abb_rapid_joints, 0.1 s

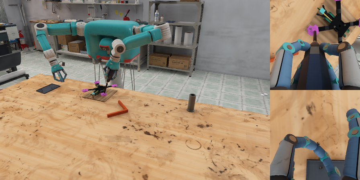R joints 74 69 -94 111 -83 37 -84, 431 -215 66, 10 45 -89, 70 -67 -27, 0, tips 0 -5 111, 75 0 122, 0 6 111, -76 0 122. L joints 88 67 -88 104 -68 60 -50, 467 212 177, 1 -35 -94, -13 -93 35, 27, tips 0 20 122, 21 0 122, 0 -20 122, -20 0 122. Torso joints 418. Base. Camera 1450 790 635, -83 -34 -44, -38 93 0
T_ROB_R: MoveAbsJ [74.2,69.2,-93.8,111.1,-82.9,37.2,-84.3], vmax, fine, tool0;
T_ROB_R: g_MoveTo 0.0;
T_ROB_R: Set_thumb [0.0,-5.0,110.9];
T_ROB_R: Set_index [74.9,0.0,122.3];
T_ROB_R: Set_middle [0.0,5.9,111.0];
T_ROB_R: Set_ring [-75.6,0.0,121.7];
T_ROB_L: MoveAbsJ [87.8,67.5,-87.8,103.5,-68.3,60.2,-50.3], vmax, fine, tool0;
T_ROB_L: g_MoveTo 27.3;
T_ROB_L: Set_thumb [0.0,20.3,121.8];
T_ROB_L: Set_index [20.7,0.0,121.8];
T_ROB_L: Set_middle [0.0,-20.4,122.2];
T_ROB_L: Set_ring [-19.9,0.0,122.0];
Set_torso [417.6];
Set_base [0.0,0.0,0.0];

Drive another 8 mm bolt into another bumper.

T_ROB_R: MoveAbsJ [70.8,68.9,-90.3,113.3,-82.0,32.8,-101.3], vmax, fine, tool0;
T_ROB_R: Set_thumb [0.0,3.8,103.8];
T_ROB_R: Set_index [74.8,0.0,122.4];
T_ROB_R: Set_middle [0.0,-8.2,98.9];
T_ROB_R: Set_ring [-75.7,0.0,121.7];
T_ROB_L: MoveAbsJ [88.3,67.3,-87.2,103.2,-67.3,61.1,-50.7], vmax, fine, tool0;
T_ROB_L: g_MoveTo 12.3;
T_ROB_L: Set_thumb [-1.0,-5.6,105.8];
T_ROB_L: Set_index [-15.3,2.0,95.8];
T_ROB_L: Set_middle [-2.0,15.5,96.2];
T_ROB_L: Set_ring [15.1,2.0,96.0];
